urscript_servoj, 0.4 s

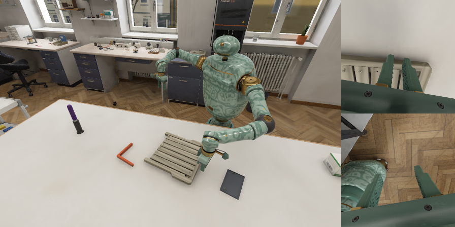R joints 133 80 -125 120 -119 100 -3, 412 -390 151, 0 0 -100, 17 -98 0, 58. L joints 82 59 -75 77 113 -101 -14, 563 430 79, 4 -2 -100, 89 45 2, 17. Torso joints 247. Base. Camera 977 822 823, -39 -71 -58, -88 47 0
servoj([2.3217, 1.3979, -2.1878, 2.0939, -2.0730, 1.7537, -0.0492]) # right
rq_move(122) # right
servoj([1.4396, 1.0235, -1.3066, 1.3440, 1.9689, -1.7647, -0.2489]) # left
rq_move(216) # left
set_torso([0.247])
set_base([0.000, 0.000, 0.0000])

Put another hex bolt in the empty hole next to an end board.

servoj([1.5209, 1.0423, -1.5402, 1.5804, 1.9476, -2.1871, 0.1897]) # left
set_base([0.000, 0.000, 0.0001])
